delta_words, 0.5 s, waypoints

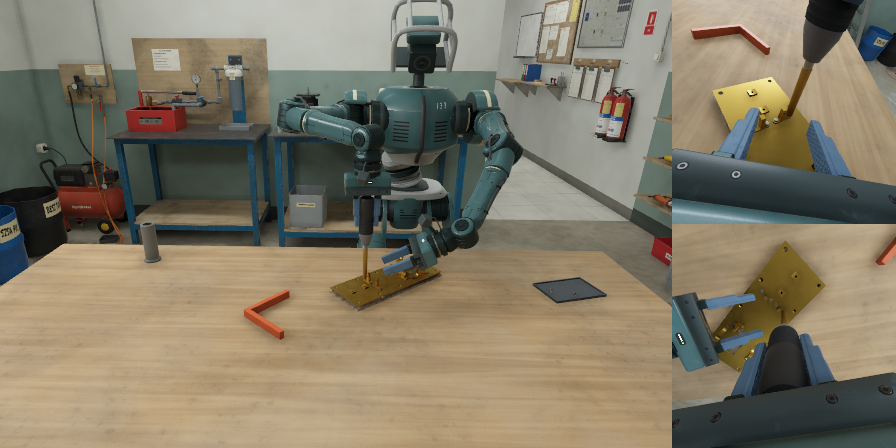R 78 402 1047, 0 100 -1, -100 0 -5, 37. L 135 517 1033, -90 44 3, 4 0 100, 56. Base. Camera 1347, 0 37 93, 100 0 0

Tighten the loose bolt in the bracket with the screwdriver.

R down 7 close 10 L right 0 B500500500
